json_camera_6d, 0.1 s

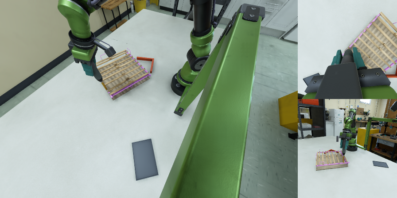R -251 -129 430, -31 44 84, 2 -88 47, 34. Camera 528, 0 -47 -88
{"arm": {"position": [-0.251, -0.129, 0.430], "rotation": [-0.950, -0.166, -0.265, 0.022, -0.881, 0.473], "gripper": 0.034}}

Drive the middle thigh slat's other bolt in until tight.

{"arm": {"position": [-0.250, -0.128, 0.432], "rotation": [-0.951, -0.166, -0.261, 0.023, -0.879, 0.476], "gripper": 0.000}}
